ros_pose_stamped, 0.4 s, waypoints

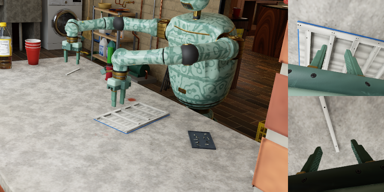R 505 -621 837, 0 0 -100, -52 85 0, 70. L 618 49 824, 0 0 -100, -97 -23 0, 44. Base. Camera 1507 1296 1415, -60 -72 -34, -78 61 9
right_pose: {position: {x: 0.5047, y: -0.6206, z: 0.8374}, orientation: {x: 0.272, y: -0.962, z: -0.001, w: 0.002}}
right_gripper: {position: 0.0698}
left_pose: {position: {x: 0.6183, y: 0.0487, z: 0.8236}, orientation: {x: -0.783, y: 0.622, z: -0.001, w: 0.002}}
left_gripper: {position: 0.0435}
base: {forward: 0.0000, left: 0.0000, turn_left: 0.000}

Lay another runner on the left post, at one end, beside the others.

right_pose: {position: {x: 0.5047, y: -0.6195, z: 0.8384}, orientation: {x: 0.272, y: -0.962, z: 0.000, w: 0.002}}
left_pose: {position: {x: 0.6185, y: 0.0502, z: 0.8242}, orientation: {x: -0.783, y: 0.622, z: -0.002, w: 0.001}}
base: {forward: 0.0003, left: -0.0107, turn_left: 0.000}
